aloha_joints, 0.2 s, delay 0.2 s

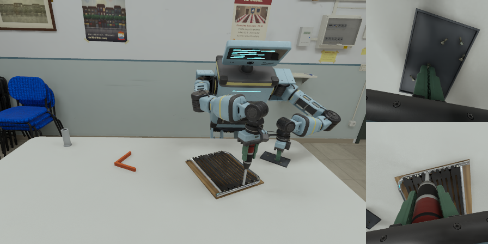R joints 117 12 -80 57 -97 98 21, 637 -105 178, -1 0 -100, 39 -92 0, 37. L joints 85 42 -77 123 -116 94 -49, 390 161 15, 0 0 -100, -81 58 0, 2. Torso joints 384. Base. Camera 1411 -408 654, -92 2 -38, 1 100 2
[1.487, 0.738, -1.347, 2.142, -2.023, 1.643, -0.857, 0.02, 2.039, 0.217, -1.389, 1.001, -1.692, 1.707, 0.369, 0.33, 0.384, 0.000, 0.000, 0.000]

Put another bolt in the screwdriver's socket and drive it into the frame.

[1.486, 0.738, -1.348, 2.141, -2.023, 1.642, -0.858, 0.03, 2.035, 0.216, -1.390, 0.997, -1.692, 1.705, 0.366, 0.24, 0.384, 0.000, 0.000, 0.000]
